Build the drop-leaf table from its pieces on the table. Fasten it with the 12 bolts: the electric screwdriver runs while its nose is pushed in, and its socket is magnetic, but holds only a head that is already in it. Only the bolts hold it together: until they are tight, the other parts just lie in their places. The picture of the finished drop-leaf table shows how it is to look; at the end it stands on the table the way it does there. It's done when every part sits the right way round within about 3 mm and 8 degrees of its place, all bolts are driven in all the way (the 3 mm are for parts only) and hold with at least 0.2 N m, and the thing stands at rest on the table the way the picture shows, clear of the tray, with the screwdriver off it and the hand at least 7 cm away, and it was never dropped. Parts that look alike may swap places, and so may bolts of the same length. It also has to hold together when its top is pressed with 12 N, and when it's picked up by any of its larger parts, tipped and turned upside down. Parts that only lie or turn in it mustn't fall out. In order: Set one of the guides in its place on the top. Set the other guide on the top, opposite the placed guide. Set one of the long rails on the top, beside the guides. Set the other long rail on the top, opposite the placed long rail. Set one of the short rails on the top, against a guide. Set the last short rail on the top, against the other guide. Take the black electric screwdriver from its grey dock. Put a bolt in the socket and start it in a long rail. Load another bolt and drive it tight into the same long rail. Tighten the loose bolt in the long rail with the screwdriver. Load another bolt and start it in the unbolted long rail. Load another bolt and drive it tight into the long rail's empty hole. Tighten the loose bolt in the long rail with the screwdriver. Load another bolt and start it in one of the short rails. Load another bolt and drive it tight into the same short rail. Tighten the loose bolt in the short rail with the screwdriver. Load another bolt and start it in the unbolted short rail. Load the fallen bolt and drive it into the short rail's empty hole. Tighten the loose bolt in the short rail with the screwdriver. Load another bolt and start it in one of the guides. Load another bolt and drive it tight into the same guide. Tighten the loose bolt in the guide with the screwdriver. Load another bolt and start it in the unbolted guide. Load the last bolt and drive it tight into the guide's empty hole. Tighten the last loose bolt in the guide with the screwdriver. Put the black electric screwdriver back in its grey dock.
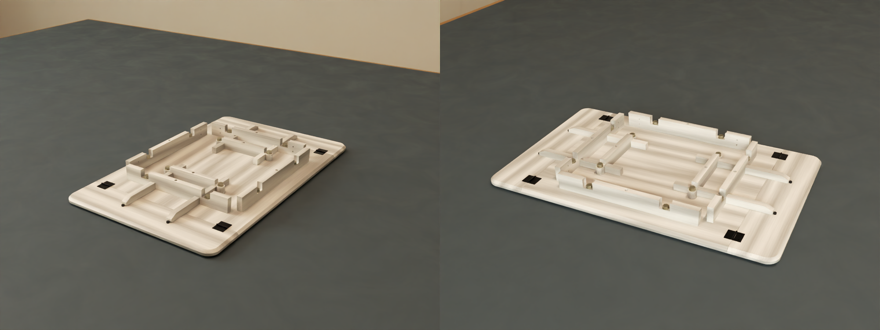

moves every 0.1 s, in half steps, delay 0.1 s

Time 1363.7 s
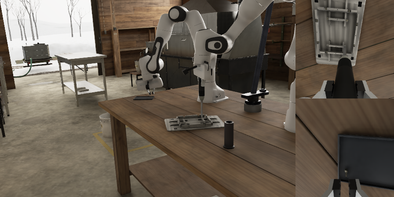C514 R503626780514599497402515515012e559483757 L571582627495600499489501599032e665470584

hold
hold
hold
hold
hold
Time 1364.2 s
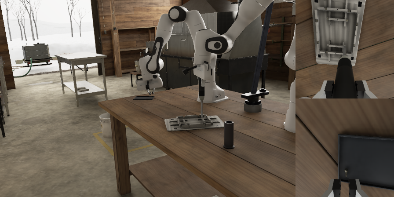C514 R503626780514599497402515515012e559483757 L571582627495600499489501599032e665470584

hold
hold
hold
hold
hold
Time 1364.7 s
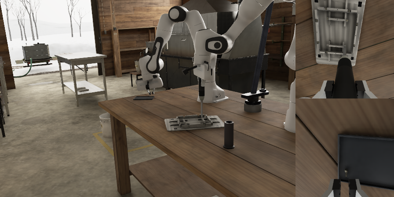C514 R503626780514599497402515515012e559483757 L571582627495600499489500599032e665470584

hold
hold
hold
hold
hold
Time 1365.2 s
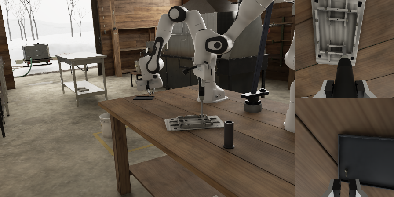C514 R503626780514599497402515515012e559483757 L571582627495600499489501599032e665470584

hold
R500504500 L500502500
R500508500 L500504500
R500512500502502501500 L500506500
R500514500 L500508500
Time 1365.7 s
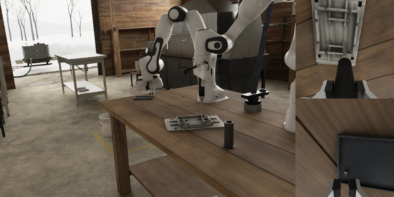C514 R503627780514599497402515515012e558483757 L571582627495600499489501599032e665470583

R500516500 L500508500
R500514500499500502500
R500510500
R502506501 L500508500
R500504500500502500500
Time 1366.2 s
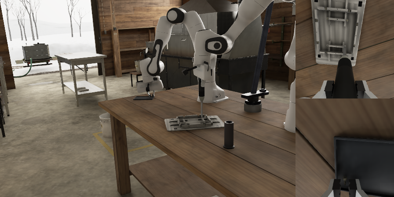C514 R503631781513599498402514516012e556485758 L571583627495600499489501599032e664470583

R500504500
hold
R500502500
R500502500
hold
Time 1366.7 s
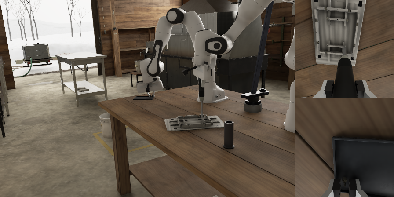C514 R503631781513599497402514517012e555486759 L571583627495600499489501599032e664470583

L500504500
L500500500
L500496500
hold
hold
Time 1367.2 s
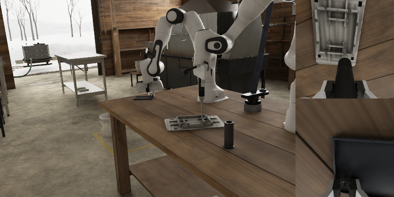C514 R503631781513599497402514517012e555486759 L571582627495600499489501599032e664470584

hold
hold
hold
hold
hold
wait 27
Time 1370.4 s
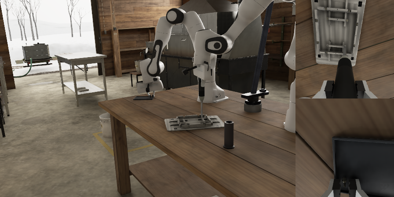C514 R503631781513599497402514517012e555486759 L571582627495600499489501599032e664470584

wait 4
R500500500500500500497
hold
R500500500500500500507
R500500500500500500497
hold
R500500500500500500497
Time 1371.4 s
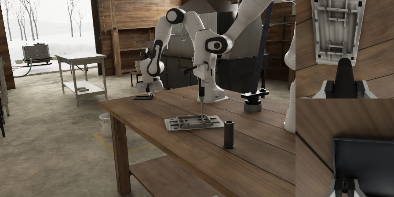C514 R503631781513599497402514517009e555486759 L571582627495600499489501599032e664470584

hold
hold
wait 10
R496498500
R492498499
R490500498
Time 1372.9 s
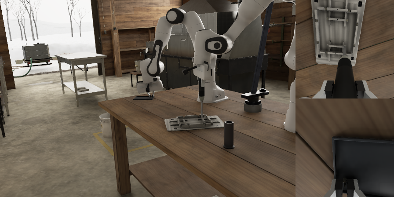C514 R503631781513599497402514517006e555486759 L571582627495600499489501599032e664470584

R490500498
R489500500
hold
hold
R500500500500500500506
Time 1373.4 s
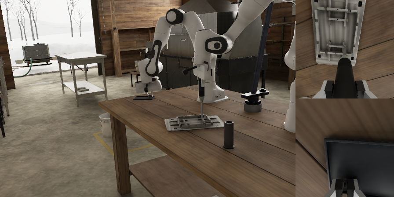C514 R500631781514599497402514517006e554486759 L571582627495600499489501599032e664470583

hold
hold
hold
R500498500
R500494500
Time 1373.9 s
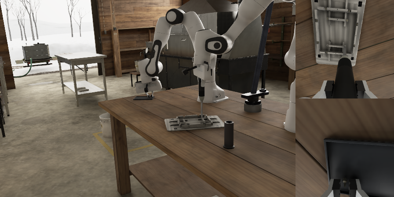C514 R500631780514599497402514517012e554486759 L571582627495600499489501599032e664470584

R499490502502500505497
R502488507504498512507
R502490511503498516500
R501492513502500518500
R501496509503500514500
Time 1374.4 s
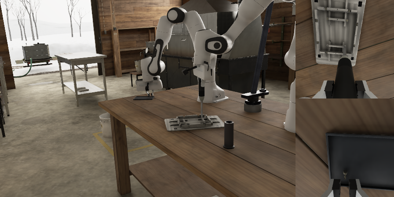C514 R500629782505600499401505516012e557484758 L571582627495600499489501599032e664470583

R501498503502500507500
R500500500
hold
hold
hold
hold
R500500500
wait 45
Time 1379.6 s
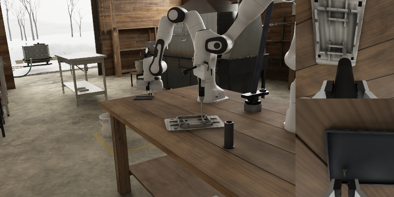C514 R500628783500600500401500516009e558484759 L571582627495600499489501599032e664470584

hold
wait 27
R500502500 L500498500
R500506500500502500500 L500492500
R502510501 L500482500
R502512501 L500476500
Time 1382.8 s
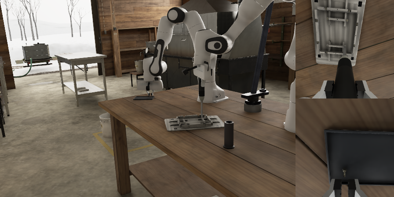C514 R500629783500600500401500516009e557484759 L571582627495600499489501599032e665470584

R500510500 L500478500
R498506499
R498504499
R500504500
R500504500 L500498500
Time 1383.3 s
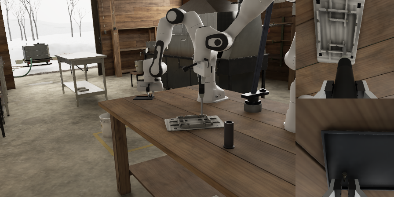C514 R500631783500600500401500517009e555486760 L571579627495600499489500599032e667469583

R500504500
hold
hold
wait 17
R500500500500502500491
hold
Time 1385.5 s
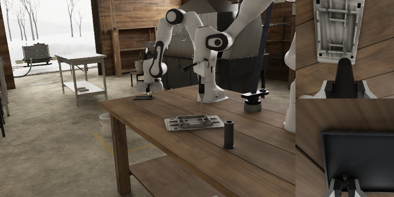C514 R501632783500600500401500517009e555486760 L571579627495600499489500599032e667469584

hold
hold
hold
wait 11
R500498500 L499496502
R500492500 L497492503
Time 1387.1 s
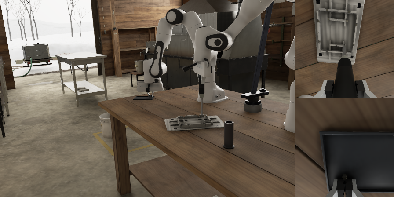C514 R501632783500600500402500518002e555486760 L571579627495600499489500599032e667469584

R500484500 L493486508
R501474498 L482476519
R503464492496498499500 L470468534
R506460479492498499500e542474496 L453462551
R513464460484496498500 L443460562
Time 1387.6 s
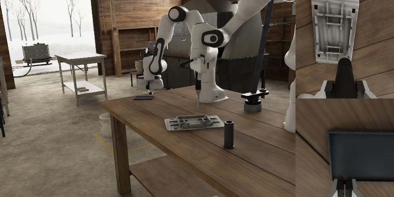C514 R501625782500600499401500517002e559483758 L566573632495600499489501599032e665470584

R519474437475494497500 L437458566
R524482419467494496500 L436456568
R526486405463494495500 L436456570
R527488399461492496500 L436456570
R529488400458490497500 L436458570
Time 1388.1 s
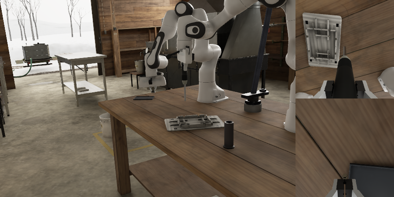C514 R506619762503597474401506511002e569477756 L549562650495600498489501599032e649475586

R530488400458492497500 L438460569
R529486400458494497500 L443468562502500501500
R529486398458492497500 L451480552
R529486400458492499500e500500504 L465496536
R529484400458494499500 L479506522
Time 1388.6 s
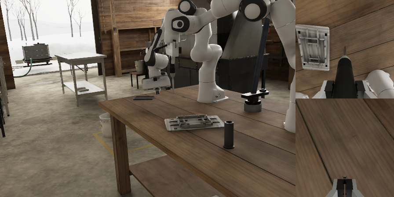C514 R514616736507581442400509501002e571475752 L534554666496600499489501599032e633487593

R529486400458494499500 L492510510
R529486400460494500500 L497510501
R530486400459496502500e481516527
R530484400459496502500
R529484400457496501500
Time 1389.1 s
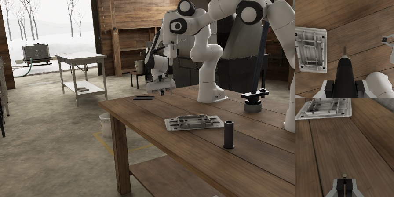C514 R522612709510556418400507493002e569477755 L532557668495600499489500599032e630489595

R529484400459496502500 L500498500
R529484400459496502500e456546556
R528486402461498503500
R524488406465500502500
R524492413474500501500
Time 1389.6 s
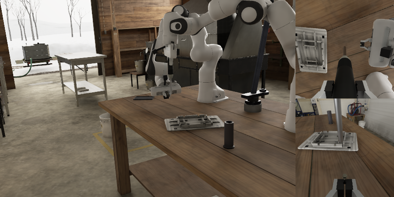C514 R529608683512523403401501488002e559487767 L532556668495600499489500599032e630489595

R518498428483500500500
R512502445492500499500e465538508
R508504462
R504504478
R502500490
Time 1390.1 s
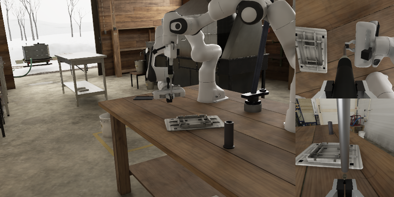C514 R533608668512513402401500488002e548498771 L532556668495600499489500599032e630489595

hold
hold
hold
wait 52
L501504498
L501508496
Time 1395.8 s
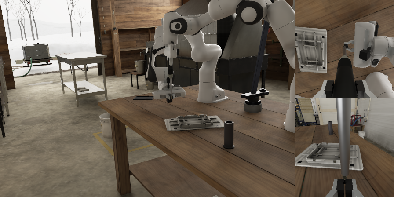C514 R533607667512513402401500488002e548498771 L532557668495600499489500599032e630489595

L501506496
L501500498
hold
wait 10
L500502500
L500508500
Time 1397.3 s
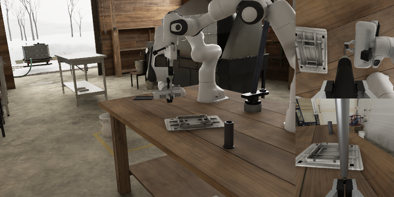C514 R533607667512513402401500488002e548498771 L533558668495600499489500599032e630489594

L500514500
L500516500
L500518500
R500498500
L500510500
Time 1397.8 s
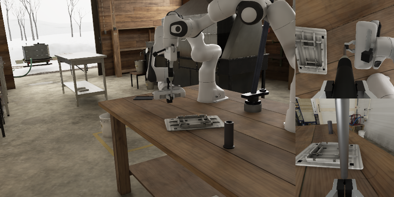C514 R533608667512514402401500488002e547498771 L533560668495600499489501599032e629490595

hold
L500506500
L500500500
L500494500
hold
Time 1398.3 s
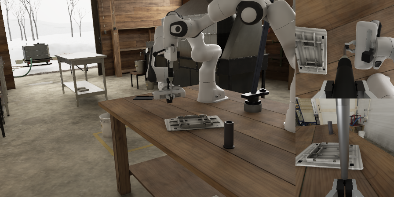C514 R533608667512513402401500488002e547498771 L533560667495600499489501599032e629490595

hold
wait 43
R500500500500500500514
R500500500500500500512
hold
hold
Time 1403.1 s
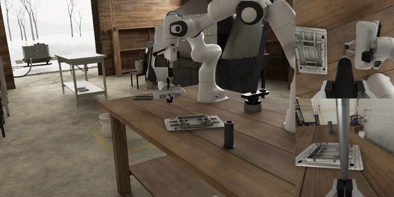C514 R533608667512513402401500488005e548498771 L533560668495600499489501599032e629490595

hold
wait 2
L500494500
L500490500
R499500504 L500482500
R498498512 L502476501
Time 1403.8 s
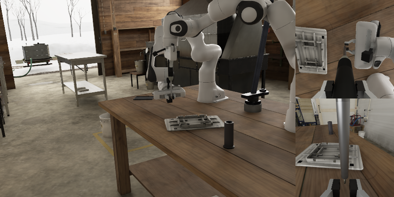C514 R533608667512513402401500488014e548498771 L533559668495600499489500599032e629489595

R497496525 L500474500
R496492533 L499476502
R491482541 L500484500
R485472546 L500492500
R480458548 L505498493
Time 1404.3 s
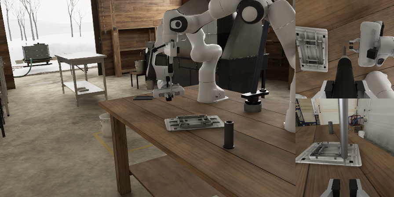C514 R532606674512513402401500488014e553494771 L533554668495600499489500599032e630489595

R478448549 L511502483
R479446546 L521506465
R480450542 L535512447
R486460531e537472475 L545518431
R490474520 L553520421
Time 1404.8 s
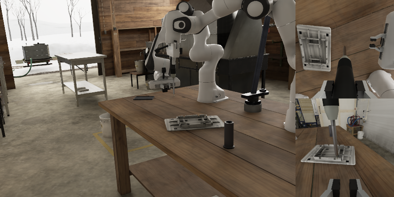C514 R526593687512514402401500488014e568479762 L537555661495600499489500599032e636483591

R495486509 L557522416
L557520416
L554522418
L552522417
L555522416
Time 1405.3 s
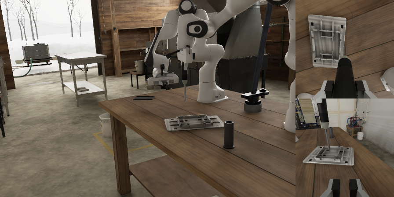C514 R525589689512513402401500488014e572477760 L552562639494600500489500599032e654473584

L554520418
L553522419
L550524423
L545526431
L535530447
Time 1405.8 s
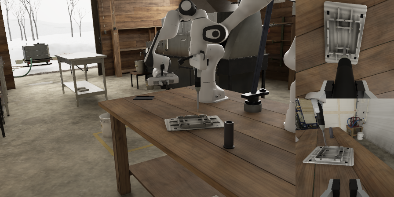C514 R525589689512513402401500488014e571477760 L566568617494600500489500599032e672469582

L523532466
L511532483
L505526493
L501518498
L500508500
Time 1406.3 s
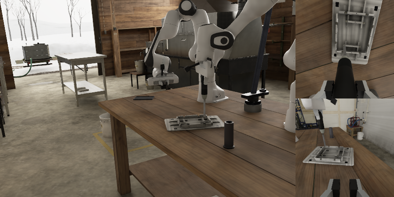C514 R525589689512513402401500488014e571477760 L571577609495600499489500599032e674468582

hold
hold
hold
hold
hold
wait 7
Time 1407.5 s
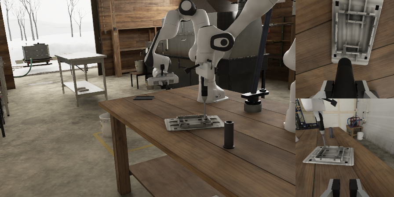C514 R525589689512513402401500488014e571477760 L571578609495600499489500599032e673469582

hold
hold
hold
hold
hold
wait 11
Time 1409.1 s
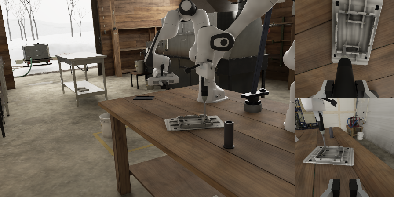C514 R525589689512513402401500488014e571477760 L571578609495600499489500599032e673469582

hold
hold
hold
hold
hold
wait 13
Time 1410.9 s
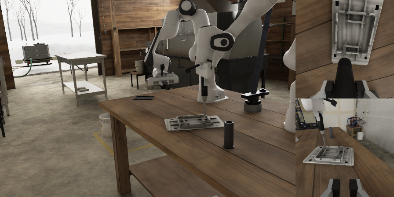C514 R525589689512513402401500488014e571477760 L571578609495600499489500599032e673469582

hold
hold
hold
hold
hold
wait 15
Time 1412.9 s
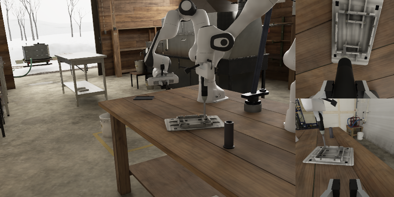C514 R525589689512513402401500488014e571477760 L571578609495600499489500599032e673469582

hold
hold
hold
hold
hold
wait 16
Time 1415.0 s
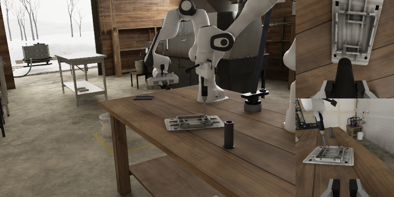C514 R525589689512513402401500488014e571477760 L571578609495600499489500599032e673469582

hold
hold
hold
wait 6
L500502500
L499506497
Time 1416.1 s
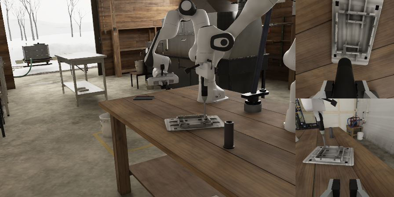C514 R525589689512513402401500488014e571477760 L571578609495600499489500599032e673469582

L500508496
hold
hold
hold
hold
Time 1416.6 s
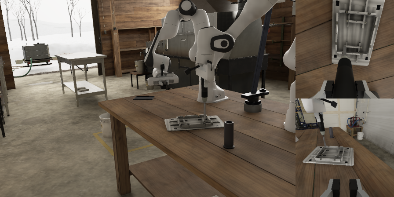C514 R525589689512513402401500488014e571477760 L571579608495600499489500599032e672469582

hold
hold
hold
hold
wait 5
L500502500
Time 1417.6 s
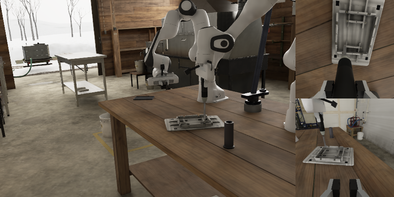C514 R525589689512513402401500488014e571477760 L571579608495600499489500599032e672469582

L500506500
L500506500
L500504500
L500504500
L500506500
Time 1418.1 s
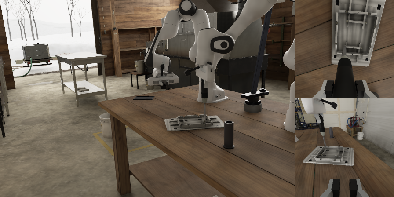C514 R525589689512513402401500488014e571477760 L571581608495600499489500599032e671469582

L500504500
L500502500
L499502502
L500502500
L500502500
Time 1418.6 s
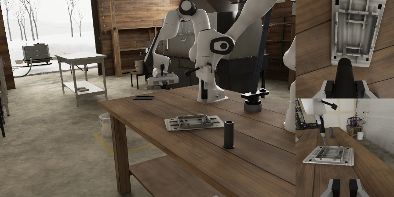C514 R525589689512513402401500488014e571477760 L571582608495600499489500599032e670469581

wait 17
L502500501
L502496501
L500494500
hold
L500498500
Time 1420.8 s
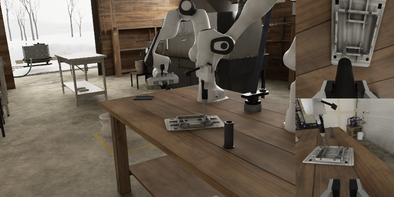C514 R525589689512513402401500488014e571477760 L571582608495600499489500599032e671469581

L500502500
L500502500
L500502500
L500502500
hold
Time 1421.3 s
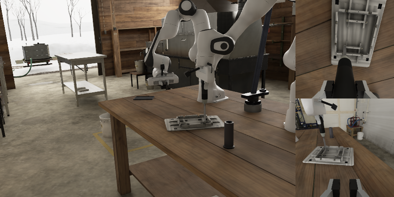C514 R525589689512513402401500488014e571477760 L571582608495600499489500599032e670469581

hold
hold
hold
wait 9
L500504500
L500506500
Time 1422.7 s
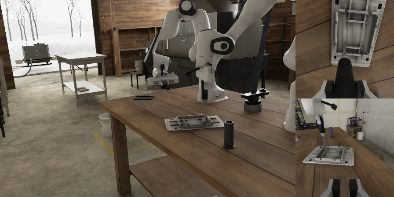C514 R525589689512513402401500488014e571477760 L571582608495600499489500599032e670469581

L500508500
L500508500
L500508500
hold
hold
